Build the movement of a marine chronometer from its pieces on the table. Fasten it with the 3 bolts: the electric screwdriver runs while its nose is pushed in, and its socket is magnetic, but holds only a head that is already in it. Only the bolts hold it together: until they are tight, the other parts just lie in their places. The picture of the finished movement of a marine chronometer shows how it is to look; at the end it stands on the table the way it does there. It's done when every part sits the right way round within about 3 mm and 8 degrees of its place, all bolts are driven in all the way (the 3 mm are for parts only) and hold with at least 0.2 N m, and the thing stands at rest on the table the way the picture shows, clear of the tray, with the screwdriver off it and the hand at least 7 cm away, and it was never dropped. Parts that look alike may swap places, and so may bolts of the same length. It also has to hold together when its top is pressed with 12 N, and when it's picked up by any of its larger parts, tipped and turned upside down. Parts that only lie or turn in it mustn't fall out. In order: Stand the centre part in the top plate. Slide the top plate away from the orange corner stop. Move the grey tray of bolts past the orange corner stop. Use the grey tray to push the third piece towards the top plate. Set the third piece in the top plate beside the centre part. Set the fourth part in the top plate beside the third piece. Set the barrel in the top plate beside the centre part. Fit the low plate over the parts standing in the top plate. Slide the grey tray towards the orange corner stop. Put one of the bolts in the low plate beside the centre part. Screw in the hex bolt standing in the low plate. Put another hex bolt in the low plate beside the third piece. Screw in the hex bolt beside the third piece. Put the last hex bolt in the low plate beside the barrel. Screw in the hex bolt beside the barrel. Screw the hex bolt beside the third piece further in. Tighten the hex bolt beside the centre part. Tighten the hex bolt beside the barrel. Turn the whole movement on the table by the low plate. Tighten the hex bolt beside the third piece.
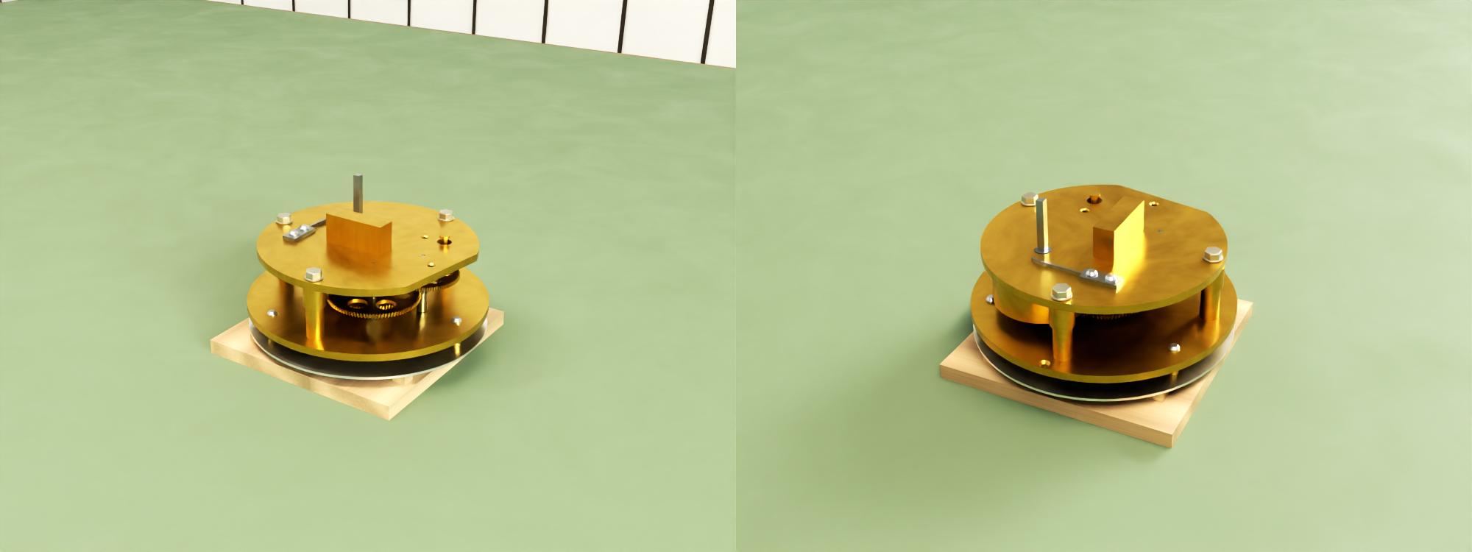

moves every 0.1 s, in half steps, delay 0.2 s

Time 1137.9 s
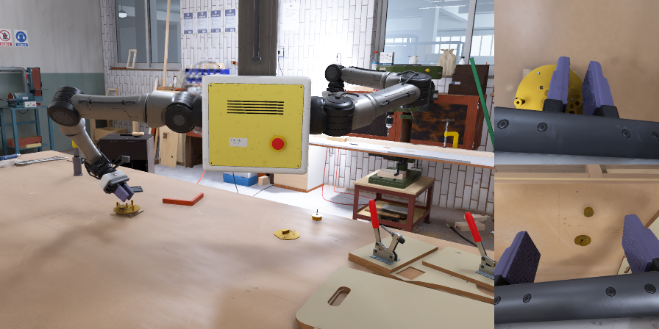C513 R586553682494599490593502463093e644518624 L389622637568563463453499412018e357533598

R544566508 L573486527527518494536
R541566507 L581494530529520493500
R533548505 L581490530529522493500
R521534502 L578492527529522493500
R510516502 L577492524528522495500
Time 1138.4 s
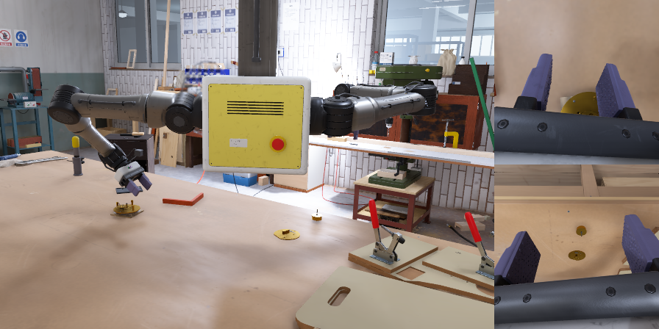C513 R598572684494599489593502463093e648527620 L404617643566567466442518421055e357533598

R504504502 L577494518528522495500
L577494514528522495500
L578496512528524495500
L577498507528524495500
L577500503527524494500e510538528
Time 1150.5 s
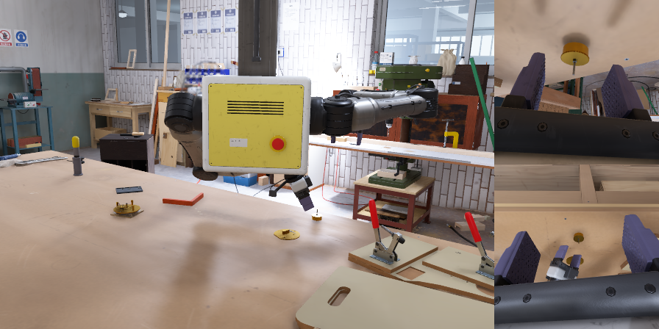C513 R600576685494599490593502463093e649529619 L559625632543590506494497600064e462594659

L528516501497474501466
L527514503498478499500
L524512504501486498500
L522510505
L519510506500498500500
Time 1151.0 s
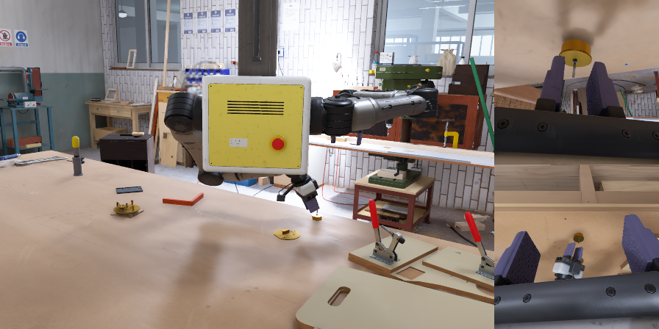C513 R601576685494599489593501463093e649529619 L565628633542590512476498597023e468598654

L519510506
L517508505
L510504502
hold
hold
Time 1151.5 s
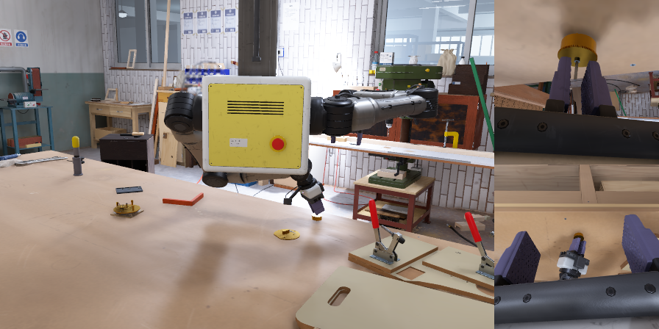C513 R600576685494599490593502463093e649529619 L570631634541590514473498596016e472599652

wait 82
L501500498500500500484
hold
hold
hold
hold
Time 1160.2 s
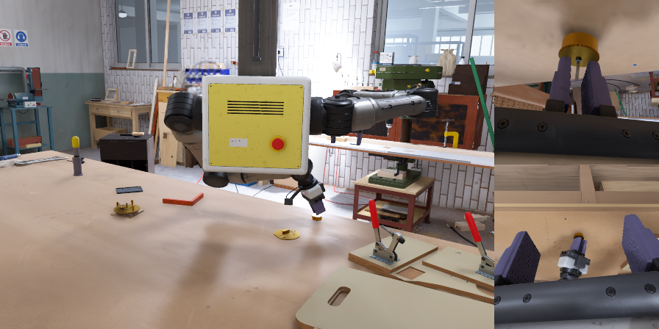C513 R600576685494599490593502463093e649529619 L570631634542590514473498596016e473599652

hold
L501498498
L501486498
L498468499
L491454505e500480520
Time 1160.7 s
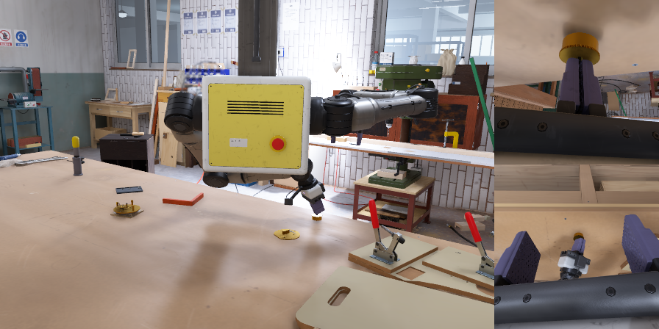C513 R600576685494599490593502463093e649529619 L570631634542590514473498596002e473599652

L481452509
L456468522
L430484535499498502500
L412496543
L407498543499498502500
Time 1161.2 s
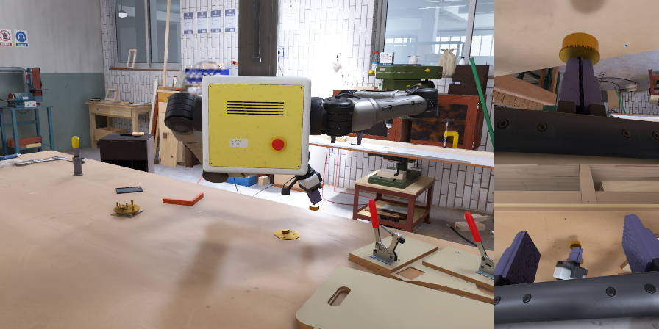C513 R601576685494599490593502463093e649529619 L566621636542590514473498596002e470595656

L407500543499496502500
L405500539e395482511
L401500533499498502500
L400498529499498502500
L400500524499498502500
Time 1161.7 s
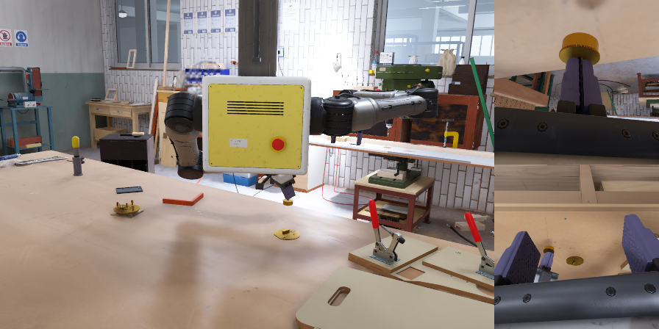C513 R601576685494599490593502463093e649529619 L541620647540591514471498596002e444593661

L399500522499498502500
L397498516499498502500
L397496512499496502500e393462471
L398498510
L400498509499498502500
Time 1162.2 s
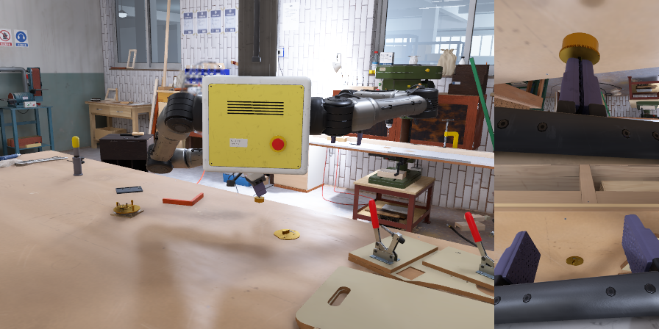C513 R601576685494599490593502463093e649529619 L514620653539591514469498595002e415587657

L399498506499498502500
L398500504499498502500
L396500503499498502500
L395498505499498502500
L397498508499496502500
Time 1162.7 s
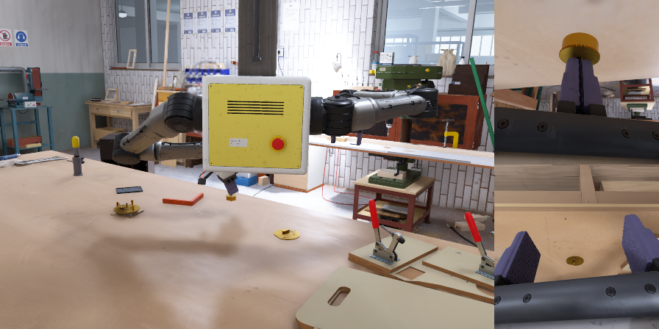C513 R600576685494599490593502463093e649529619 L487619655537592515467498594002e387575644

L398500508
L398500508499498502500
L396496509499498502500
L396496509499496502500
L399496506
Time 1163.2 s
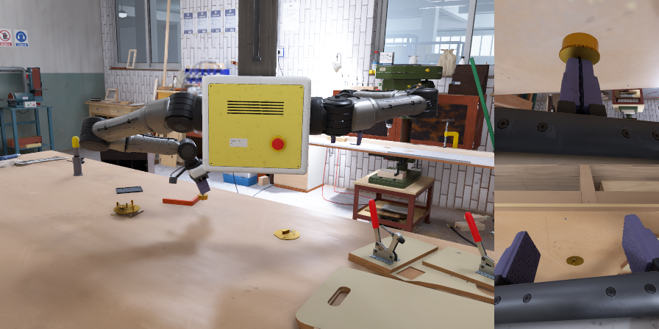C513 R600576685494599490593502463093e649529619 L462619657536592515465499594002e367558623

L398500504499498502500
L396500503499498502500
L398500499501498503500
L398500495501498503500
L397502486499496502500
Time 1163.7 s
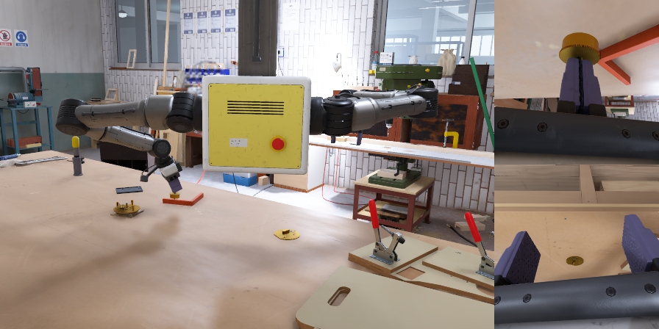C513 R600576685494599490593502463093e649529619 L432619658534593515463499593002e358542604

L397500482499496502500e497458442
L399500476
L404498474499498502500
L406500470498498504500
L410498472
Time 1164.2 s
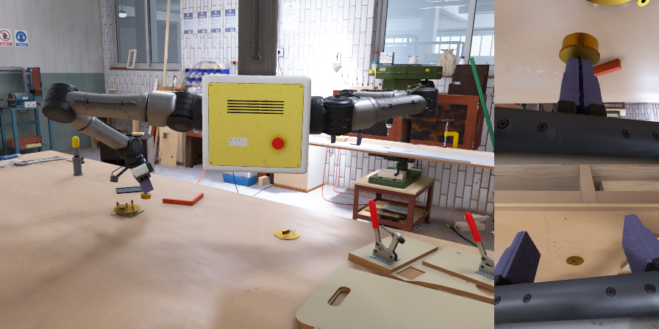C513 R600576685494599490593502463093e649528619 L405619655533593516461498592002e356529588

L423498476499498502500
L444496482
L469498491
hold
hold
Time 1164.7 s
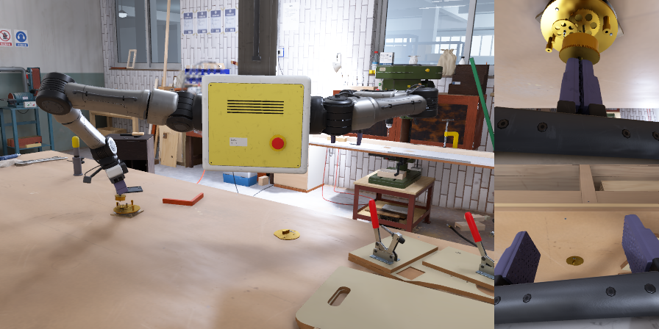C513 R600576685494599489593502463093e649528619 L385618648531594516459498591002e357522578

L500498500
hold
hold
hold
hold
hold
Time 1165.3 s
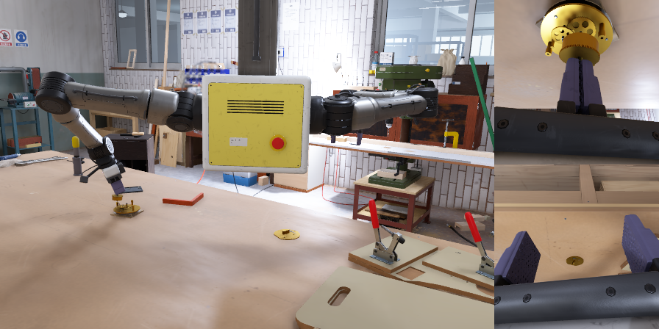C513 R600576685494599490593502463093e649528619 L382618648531594516459498591002e357522578

L500500500
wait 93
L500500500500500500508
L509500504
L523500512501500498500
L538500519503500499500
L552500520
L552502520503500499500
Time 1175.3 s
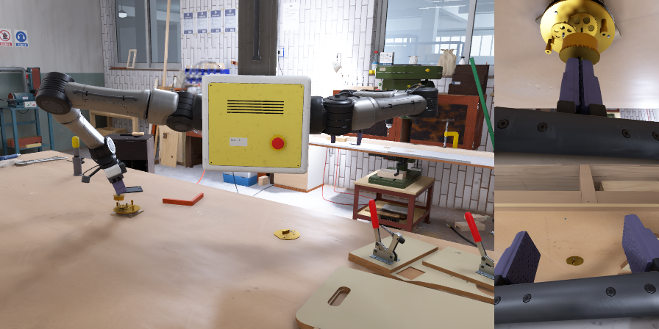C513 R600576685494599490593502463093e649528619 L384618648531594516459498591002e357522579

L542508518
L528514512
L513522506
L503522499
L497516497
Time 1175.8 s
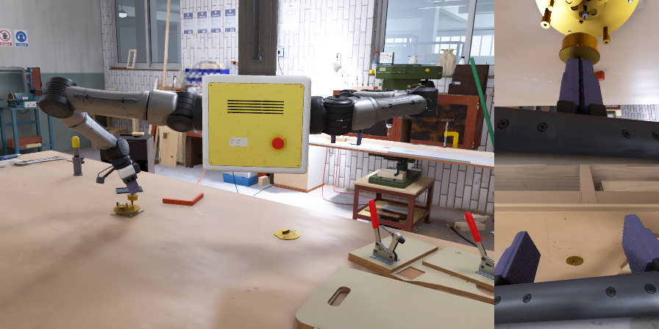C513 R600576685494599490593502463093e649528619 L396620653532593517459497591002e357526585

L496512498
L496510498
L498506499
L498502499
hold
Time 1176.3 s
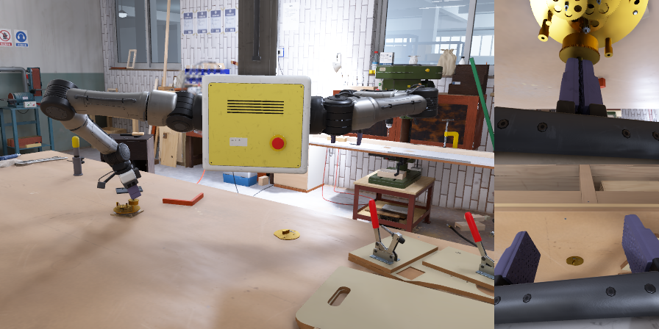C513 R600576685494599490593502463093e649528619 L396624653532593517459497591002e356528587

hold
L500500500
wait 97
L500502500
L500504500
L500506500
L500504500
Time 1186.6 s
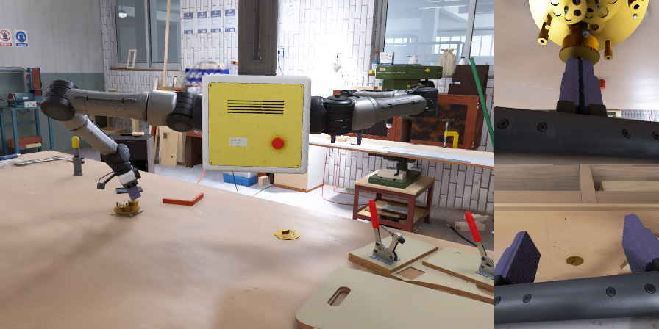C513 R600576685494599490593502463093e649528619 L396625653532593517459497591002e356528587

L500504500
L500504500
L500504500
L500504500501500498500
L500502500502500494500
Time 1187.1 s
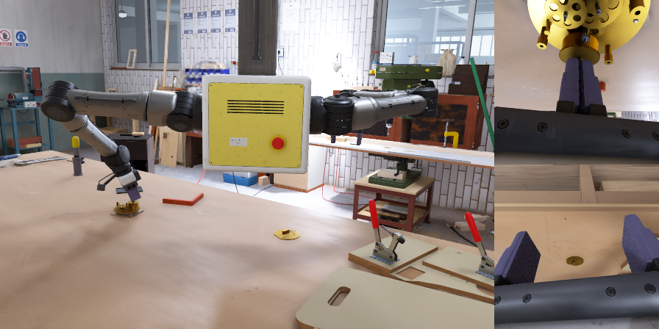C513 R600576685494599490593502463093e649528619 L395626653532593517459497591002e356529588

L498500499505498493508
hold
L500500500501500498500
hold
hold
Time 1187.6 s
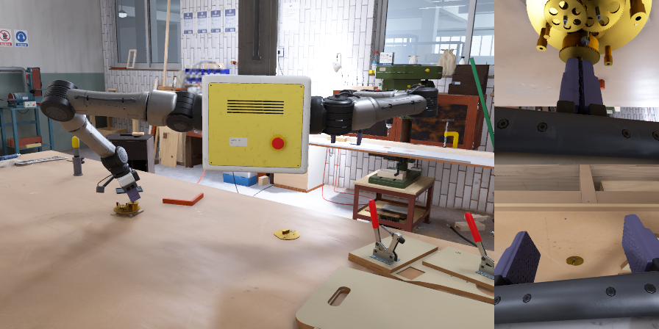C513 R600576685494599490593502463093e649528619 L395626653535592520458496591002e356528587

hold
hold
hold
hold
hold
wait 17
